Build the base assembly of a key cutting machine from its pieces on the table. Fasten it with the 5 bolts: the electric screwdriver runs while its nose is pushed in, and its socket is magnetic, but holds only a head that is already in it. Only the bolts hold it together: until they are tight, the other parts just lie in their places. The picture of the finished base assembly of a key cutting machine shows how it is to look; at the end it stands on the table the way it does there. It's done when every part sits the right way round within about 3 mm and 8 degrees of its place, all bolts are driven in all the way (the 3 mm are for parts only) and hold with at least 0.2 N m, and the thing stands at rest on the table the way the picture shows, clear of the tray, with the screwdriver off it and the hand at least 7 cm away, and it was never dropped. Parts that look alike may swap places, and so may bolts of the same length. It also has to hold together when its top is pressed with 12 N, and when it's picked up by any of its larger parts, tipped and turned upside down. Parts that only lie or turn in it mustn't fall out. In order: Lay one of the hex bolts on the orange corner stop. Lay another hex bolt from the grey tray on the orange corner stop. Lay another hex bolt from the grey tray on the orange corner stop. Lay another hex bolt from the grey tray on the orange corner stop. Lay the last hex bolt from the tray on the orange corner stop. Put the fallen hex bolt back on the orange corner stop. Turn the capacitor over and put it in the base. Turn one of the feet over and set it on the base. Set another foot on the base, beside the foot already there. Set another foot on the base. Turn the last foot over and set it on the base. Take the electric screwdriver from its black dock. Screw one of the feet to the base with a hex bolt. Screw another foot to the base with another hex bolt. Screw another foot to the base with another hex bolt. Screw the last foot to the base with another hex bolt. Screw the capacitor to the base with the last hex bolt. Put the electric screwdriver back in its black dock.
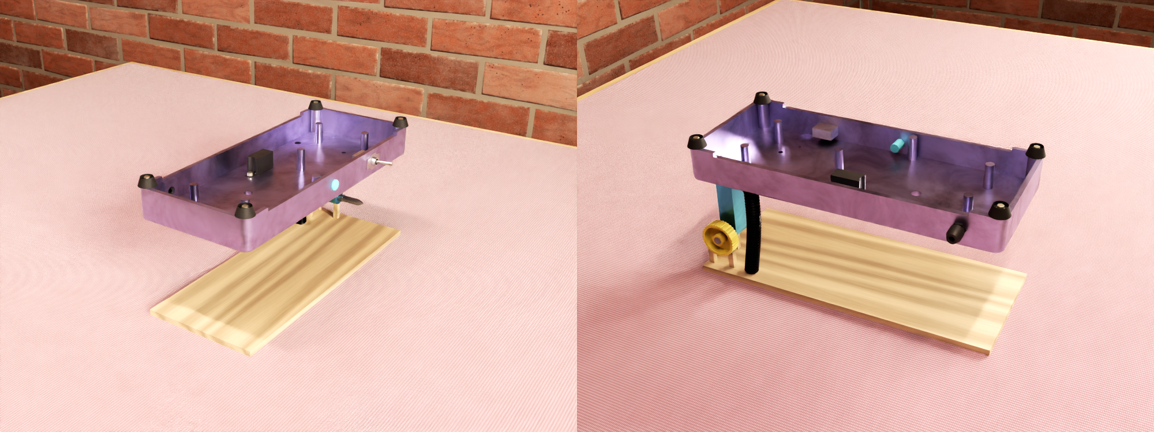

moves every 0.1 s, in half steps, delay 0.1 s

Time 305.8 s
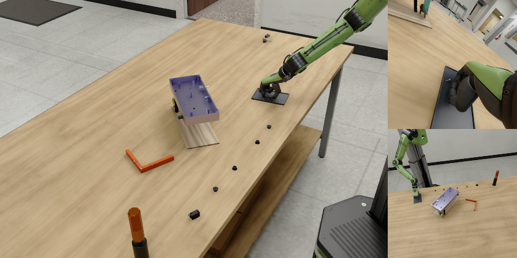C535 R574734630498600500419499559000t518539606i520552608m507543569r490541561e655645630

Rm500501498
hold
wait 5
Ri500497498
hold
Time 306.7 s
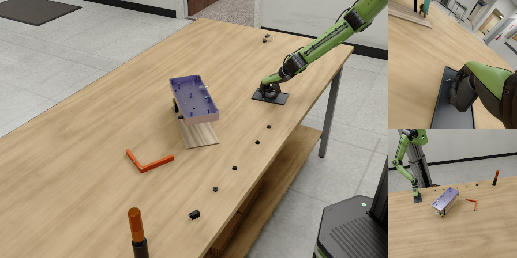C535 R574734630498600500419499559000t518539606i520552608m507544566r490542559e655645630

hold
hold
hold
hold
Rt500503499
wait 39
R500496500
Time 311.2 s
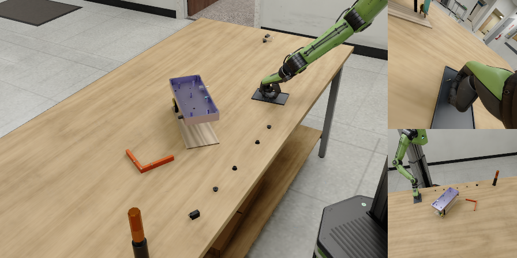C535 R574734630498600500419499559000t518539606i519552608m507544566r490542559e655645630

R501480503502500501500
R497462507503502503500
R493448514504502506500
R487436519504502508500
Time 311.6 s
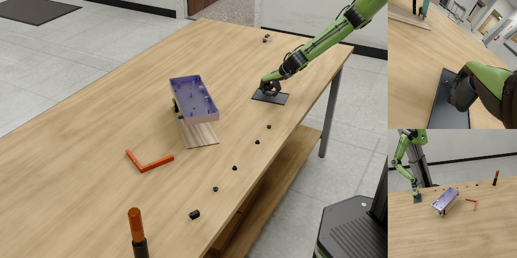C535 R574730631497600501420497560000t518539606i519552608m507544566r490542559e655642633

R485424518505500510500
R485418512505498510500
R486416497503496510500
R490420481501494509500
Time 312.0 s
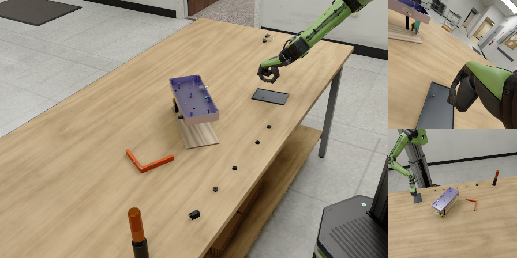C535 R571714635490599505420489559000t518539606i519552608m507544566r490542559e651627644

R496428464498492506500
R503440452494492504500
R509454446494492500500i501496497
R516466446494492498500
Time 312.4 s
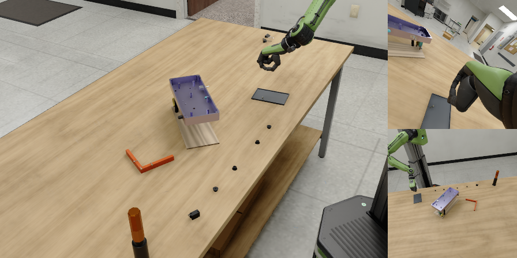C535 R569697628484599502418486555000t518539606i519552608m507544566r490542559e639605651

R521476450494492498500
R520486456493494495500t500502499
R520490465495494496500
R515492471497496497500
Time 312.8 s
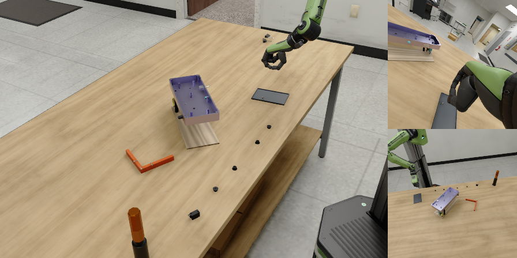C535 R573692617486599497415489551000t518539606i519552608m507544566r490542559e627594650

R509496486
R503500497
hold
hold
hold
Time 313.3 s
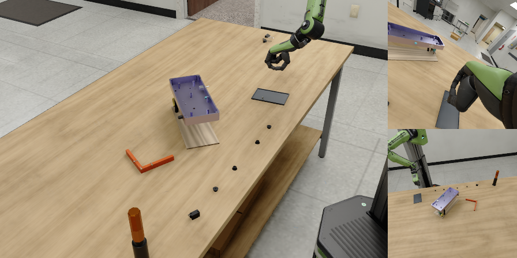C535 R575691613487599496414491550000t518539606i519552608m507544566r490542559e624591649

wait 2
R499500497 B500500503
R496498492498496499500e498500499 B500500515
R481494471499494497500 B500500532
R469488457499490497500 B500500548
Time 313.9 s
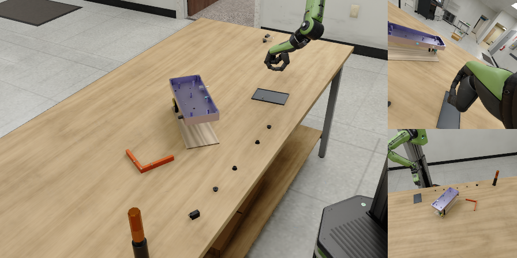C535 R573691610488599495412492547000t518539606i519552608m507544566r490542559e622591647

R467492439499486497500 B500500559
R477494447499486497500 B500500565
R492492469498490499500 B499500565
B499500558
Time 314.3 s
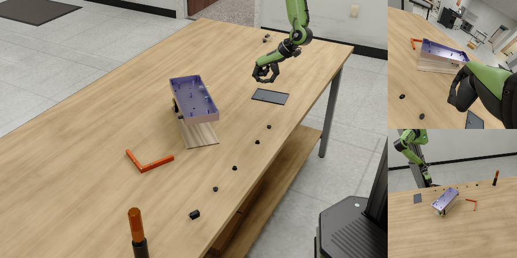C535 R558688579491599491403493524000t518539606i519551608m507544566r490542559e583578614

R507500511500502500500 B499500548
R505506526502506501500 B499500533
R507510539502512501500 B499500515
R512512549502516501500t500502500 B502500503
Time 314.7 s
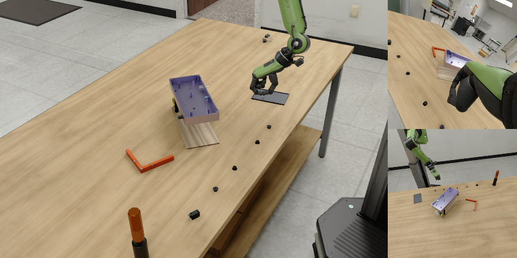C535 R554688560492599490401493510000t518539606i519551608m507544566r490542559e574579599

R516506555499512504500e601568631 B507500499
R511506538499506504500 B514500497
R506508517499504502500 B521500496
R499506504 B527500494
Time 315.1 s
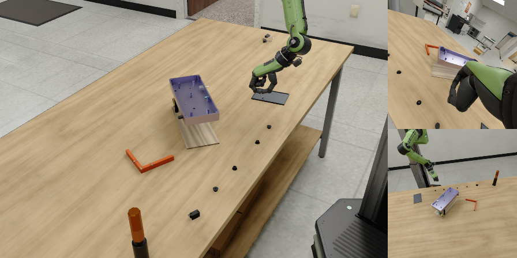C535 R554690566490599491402492517000t518539606i519551608m507544566r490542559e586590616

R494504498502502501500 B533500492
R497502501500504500500e492492493 B539499491
R500500504500502500500 B545499491
B549499493
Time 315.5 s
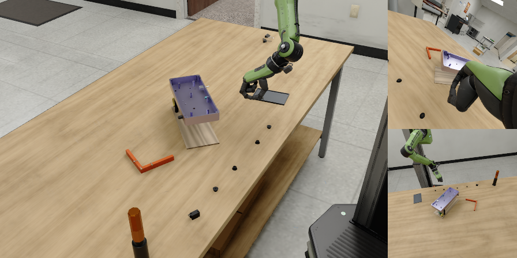C535 R544691558490599492402491519000t518540606i519551608m507544566r490542559e579592609

R499500497 B554499495
B558498495
R498500495 B562498496
R497500497500498500500 B565498498
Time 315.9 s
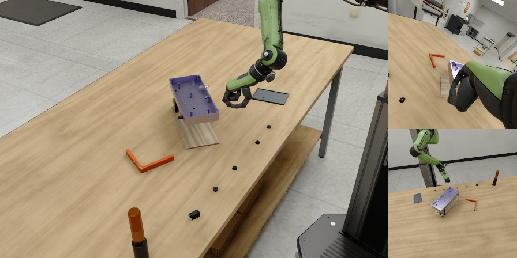C535 R527691543489599492402491519000t518540606i519551608m507544566r490542559e562593594

R497498497 B568498500
R498498495 B570499500
R498498493500498500500 B571499502
B571499501
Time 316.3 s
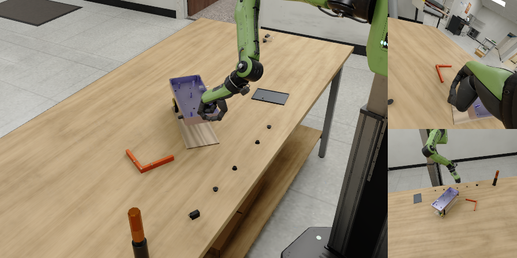C535 R504691523489599491402491519000t518540606i519551608m507544566r490542559e540592574

B572499501
B572499502
R501500498 B571499502
B569499502
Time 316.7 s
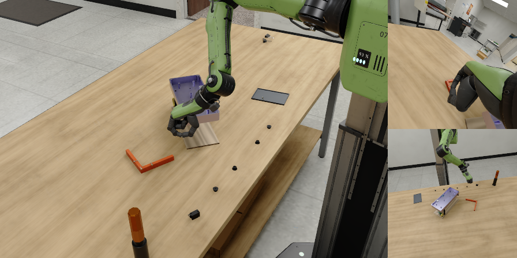C535 R481691502489599491402491518000t518540606i519551608m507544566r490542559e517592553

B567499503
R501498498 B564500503
B561500503
R502500501 B557500501
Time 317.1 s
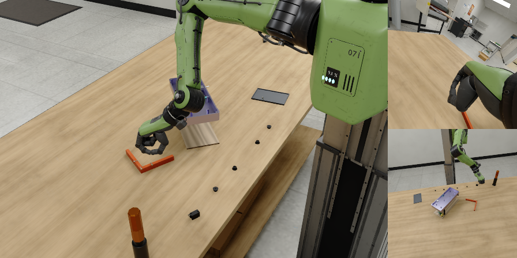C535 R458690481489599491402491518000t518540606i519551608m507544566r490542559e495593533

B553500500
R503500503 B548500500
B543499500
B538499500
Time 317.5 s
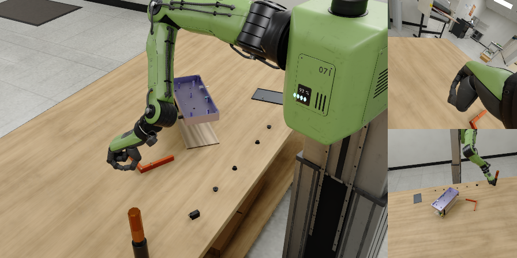C535 R441691466490599492402491518000t518540606i519551608m507544566r490542559e477593517

B532500501
R501498498 B525500502
B520500501
B513500500
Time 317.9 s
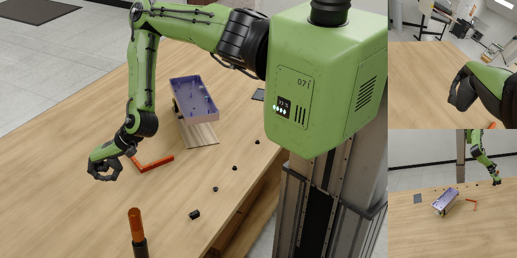C535 R430691456490599492402491518000t518540606i519551607m507544566r490542559e467593508

R501500503 B506500499
R502500505500502500500 B502500494
R504502512500504500500 B500500484
R514508509500506496500e461468466 B499500470
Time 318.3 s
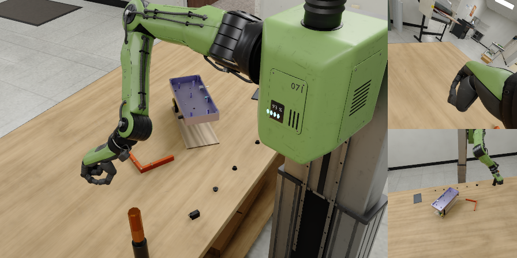C535 R427691454490599492402491519000t518540606i519551607m507544566r490542559e463592505

R523512506496506492500 B500500456
R529514502495506492500 B500500445
R527506495493502495500e531522525 B500500437
R438478374475494527500 B500500432
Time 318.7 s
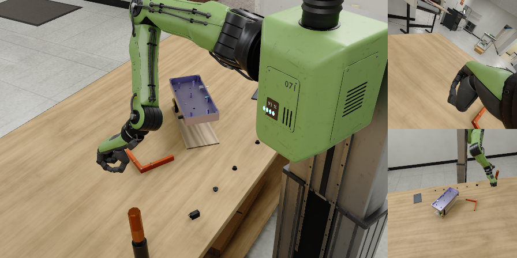C535 R435693468492599491405495532000t518540606i519551607m507544566r490542559e470589513

R443496406485498522500 B500500428
R474520437495500509500 B500500427
R497526463500500500500 B500500430
R482498479499498504500t500502499 B500500436
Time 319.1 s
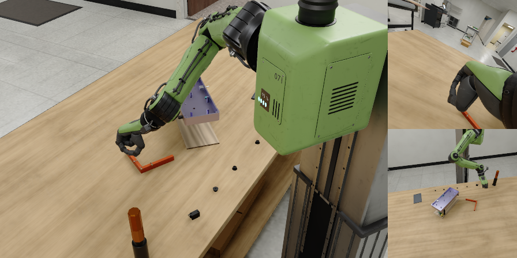C535 R445694489483598489417492555000t518540606i520550607m507544566r490542559e519619531

R451468476493496512500 B500500443
R432452464488494521500 B500500452
R577502601518510475500e215194526 B500500465
R625534628526514465500e391284570 B499500478
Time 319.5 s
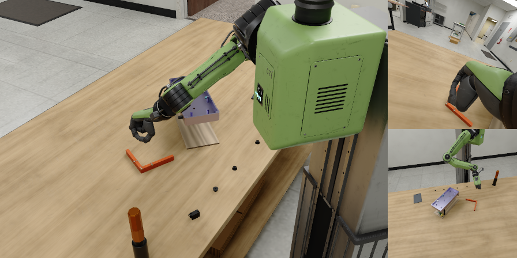C535 R449689502474596488426488567000t517540606i520550607m507544566r490542559e537624534

R593538560515498471500
R520504510506490489500i500498499
R485480501503492497500e403420502
R488486498503494499500
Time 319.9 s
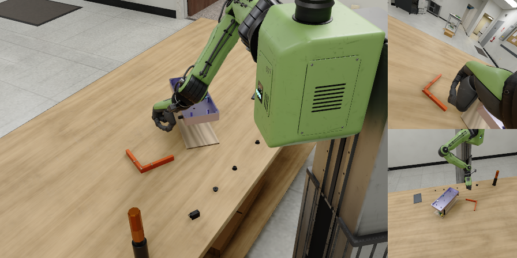C535 R466692520486599498428491569000t517540606i520550607m507544566r490542559e530599544

R496498494e477484498
hold
hold
hold
